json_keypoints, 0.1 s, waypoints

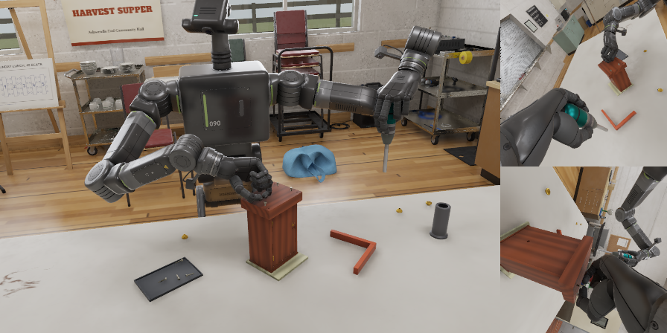R 501 55 202, 71 49 -50, -57 82 -1, 0, tips 17 37 107, 19 57 108, 6 43 74, -10 40 66, -21 39 59. L 439 383 337, 4 -3 -100, -59 80 -5, 26, tips 15 -28 124, 23 -69 125, 6 -70 125, -10 -42 56, -22 -42 51. Base. Camera 1331 -71 654, -91 10 -40, 13 99 -5
{"right": {"points": [415.3, -4.5, 262.5, 506.4, 46.4, 202.4, 494.9, 62.8, 202.3], "thumb": [17.2, 36.8, 106.6], "index": [18.5, 56.5, 107.7], "middle": [6.4, 43.3, 74.4], "ring": [-9.9, 40.3, 66.0], "little": [-21.1, 39.1, 59.5]}, "left": {"points": [434.7, 386.5, 456.9, 425.3, 401.3, 335.9, 452.8, 364.0, 338.1], "thumb": [15.2, -28.2, 123.6], "index": [22.9, -68.9, 124.8], "middle": [5.7, -70.1, 125.0], "ring": [-10.5, -42.3, 56.1], "little": [-21.8, -41.5, 51.2]}, "base": [0.0, 0.0, 0.000]}

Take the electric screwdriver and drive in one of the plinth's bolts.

{"right": {"points": [415.5, -5.6, 261.6, 506.3, 46.3, 201.9, 494.8, 62.6, 201.9], "thumb": [17.1, 37.3, 105.8], "index": [18.4, 56.6, 107.8], "middle": [6.3, 43.2, 73.9], "ring": [-10.0, 40.5, 64.7], "little": [-21.0, 39.1, 59.5]}, "left": {"points": [435.1, 319.6, 479.6, 429.4, 327.1, 358.9, 447.4, 300.8, 360.6], "thumb": [17.4, -54.3, 114.2], "index": [21.3, -55.6, 120.9], "middle": [6.0, -58.2, 120.3], "ring": [-10.6, -42.3, 55.6], "little": [-21.2, -40.7, 52.4]}, "base": [0.0, -0.2, 0.000]}
